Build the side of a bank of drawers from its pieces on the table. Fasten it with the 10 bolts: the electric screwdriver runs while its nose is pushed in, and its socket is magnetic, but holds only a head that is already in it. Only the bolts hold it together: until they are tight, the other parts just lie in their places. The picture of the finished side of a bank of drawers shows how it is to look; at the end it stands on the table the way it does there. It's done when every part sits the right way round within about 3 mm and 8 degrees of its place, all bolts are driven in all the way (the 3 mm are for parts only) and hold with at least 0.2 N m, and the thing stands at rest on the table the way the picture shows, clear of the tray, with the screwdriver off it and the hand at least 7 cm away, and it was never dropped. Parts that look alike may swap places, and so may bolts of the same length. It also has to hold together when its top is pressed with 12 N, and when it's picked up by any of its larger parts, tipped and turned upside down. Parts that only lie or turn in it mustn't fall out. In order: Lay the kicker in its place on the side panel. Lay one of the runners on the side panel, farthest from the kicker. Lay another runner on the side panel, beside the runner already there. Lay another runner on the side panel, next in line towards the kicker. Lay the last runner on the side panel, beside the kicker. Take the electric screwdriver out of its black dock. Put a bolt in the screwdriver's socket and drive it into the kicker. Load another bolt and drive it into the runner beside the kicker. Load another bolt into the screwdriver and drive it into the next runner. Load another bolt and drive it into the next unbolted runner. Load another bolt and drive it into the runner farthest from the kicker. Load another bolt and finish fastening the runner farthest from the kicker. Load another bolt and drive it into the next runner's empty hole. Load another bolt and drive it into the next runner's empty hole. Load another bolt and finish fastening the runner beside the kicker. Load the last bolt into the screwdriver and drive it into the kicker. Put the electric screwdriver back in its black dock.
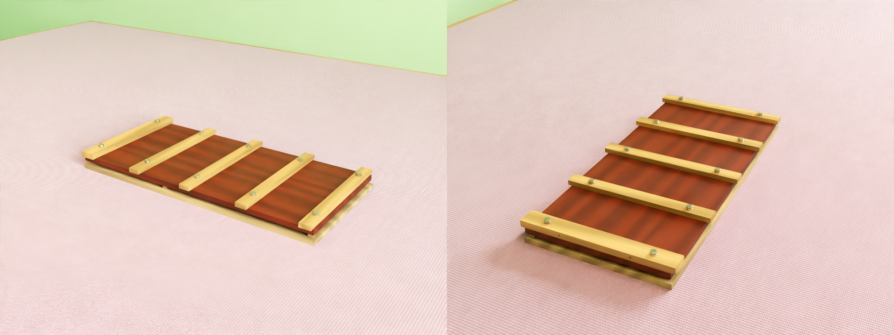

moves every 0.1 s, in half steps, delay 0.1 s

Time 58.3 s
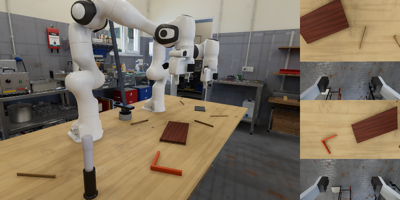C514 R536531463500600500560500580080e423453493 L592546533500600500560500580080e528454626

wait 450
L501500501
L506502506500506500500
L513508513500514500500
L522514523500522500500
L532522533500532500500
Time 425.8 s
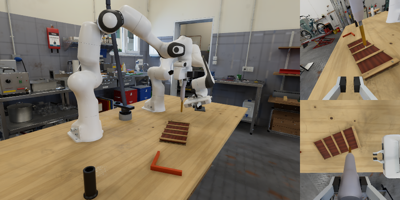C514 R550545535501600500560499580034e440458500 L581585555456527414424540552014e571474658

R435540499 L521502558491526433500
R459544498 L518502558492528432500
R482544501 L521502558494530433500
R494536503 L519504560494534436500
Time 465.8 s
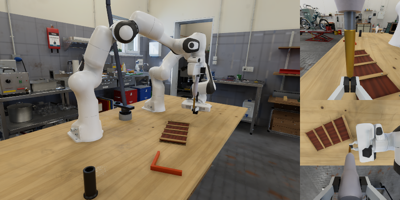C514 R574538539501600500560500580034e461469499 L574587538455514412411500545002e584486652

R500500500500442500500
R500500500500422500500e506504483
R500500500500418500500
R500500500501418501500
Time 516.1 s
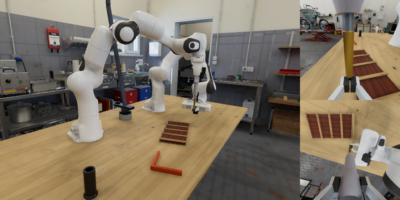C514 R574538538501600500535500594034e462470497 L574587538455514412411500545002e584486652

R499504501500530500500
hold
R500504500
R500504500501500501500
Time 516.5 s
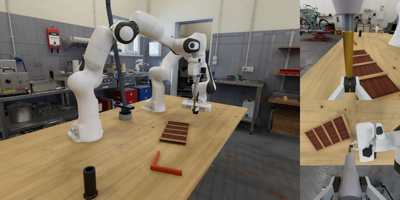C514 R574538538501600499560500580034e462470498 L574587538455514412411500545001e584486652

hold
hold
hold
hold
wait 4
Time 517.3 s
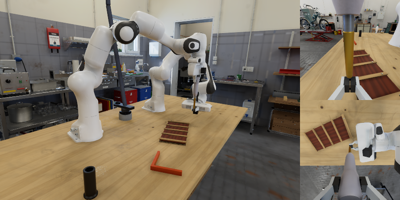C514 R574538538501600500561500579034e462470498 L574587538455514412411500545001e584486652

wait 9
R500498500
R499492501
R499486501
R500480500
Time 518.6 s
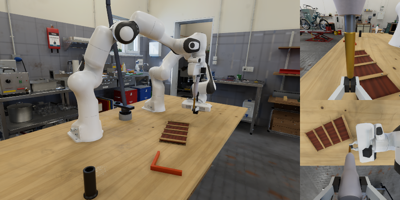C514 R574538538500600500560500580034e462470498 L574586537455513412411500545001e584486652

R501480499
R501486501
L500502500
hold
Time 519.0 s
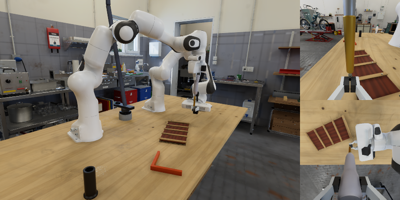C514 R574535538501600500560500580034e461470498 L574586538455513412411500545002e584486652

hold
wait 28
R499500499
R500504497
R501508496
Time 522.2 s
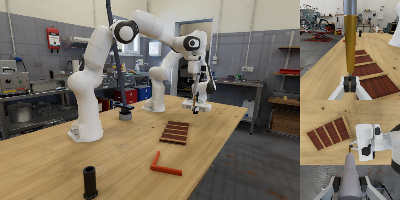C514 R574535538501600500560500580034e461470498 L574587538455513412411500545002e584486652

R501512496
R500512497
R499510499
hold
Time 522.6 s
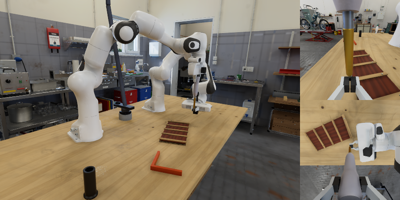C514 R574538538500600500560500580034e462470498 L574587538455513412411500545002e584486652

R500502500500498500500
R501500501500472500500e504502490 L500498500
R500500503500438500500 Le501504507
R499500501500420500500
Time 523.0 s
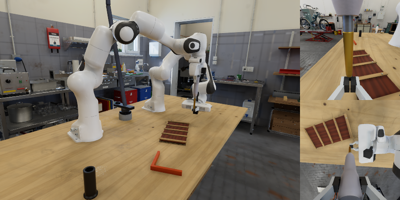C514 R574538538501600500548500588034e462470497 L574587538455514412411500545002e584486652

R499502501500418500500
R499502499500418500500
R499502499500418500500
R500502500500418500500
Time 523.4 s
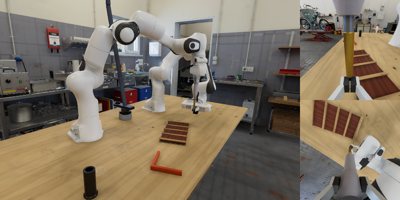C514 R574538538501600500487500599034e462470495 L574587538455514412411500545002e584487653

R500502500500422500500
R500502500500474500500
R500502500500542500500
R500502500500578500500
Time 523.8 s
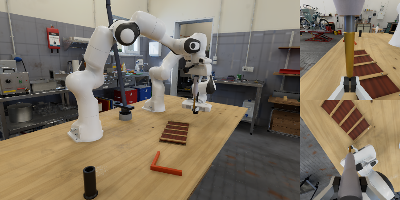C514 R574538538501600501455500589034e463471493 L574587538455514412411500545002e584487653

R500502500500582500500
R500502500500582500500
R500500500500582500500
R500500500500582500500
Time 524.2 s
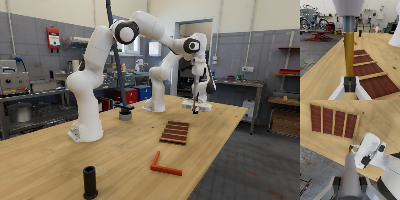C514 R574538538501600500509500600034e462470496 L574587538455514412411500545001e584487653

R500498500500580500500
R501498501500554500500
R499500501500522500500
hold
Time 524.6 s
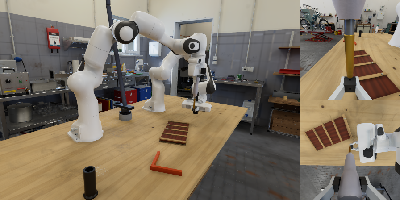C514 R574539538500600500560500580034e462470498 L574586538455513412411500545001e584486653

hold
L500500500
hold
hold
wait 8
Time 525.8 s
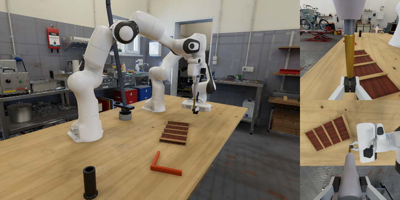C514 R574539538501600500560500580034e462470498 L574587538455513412411500545001e584487653

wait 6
L500500500500500500514
L500500500500500500513
hold
hold
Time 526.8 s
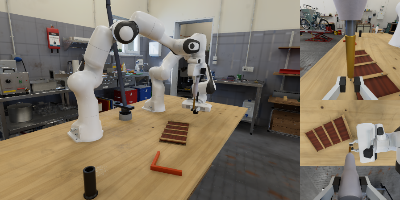C514 R574539538500600500560500580034e462470498 L574587538455513412411500545014e584487653

hold
hold
hold
hold
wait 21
